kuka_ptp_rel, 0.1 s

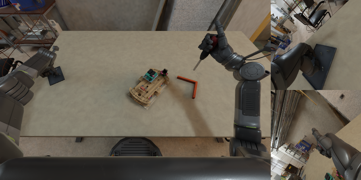R joints 14 34 13 107 100 -44 40, 510 -268 322, 25 96 9, 96 -26 8, 0, tips 67 94 79, 22 34 73, 5 29 63, -11 28 64, -30 56 80. L joints 67 41 -72 35 39 -69 89, 576 584 3, 0 0 -100, -11 -99 0, 5, tips 18 -33 106, 18 -61 107, 6 -43 74, -10 -40 66, -22 -39 59. Torso joints 274. Base. Head 0 55. Camera 92 0 589, 53 0 -85, 0 -100 0

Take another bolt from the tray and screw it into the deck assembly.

L: PTP_REL {A1 -0.06, A2 0.07, A3 0.01, A4 0.12, A5 -0.01, A6 -0.01, A7 0.05}
L: GRIP(4.9)
